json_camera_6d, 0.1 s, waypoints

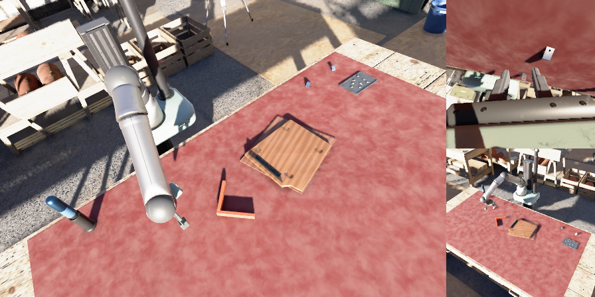R -194 163 849, -16 5 99, -67 73 -14, 37. Base. Camera 808, -15 -62 -77
{"arm": {"position": [-0.194, 0.163, 0.849], "rotation": [0.730, 0.679, 0.080, -0.665, 0.733, -0.144], "gripper": 0.037}, "base": [0.000, 0.000, 0.000]}

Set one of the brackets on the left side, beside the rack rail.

{"arm": {"position": [-0.230, 0.182, 0.852], "rotation": [0.535, 0.839, 0.099, -0.825, 0.544, -0.155], "gripper": 0.041}, "base": [0.000, -0.001, 0.000]}
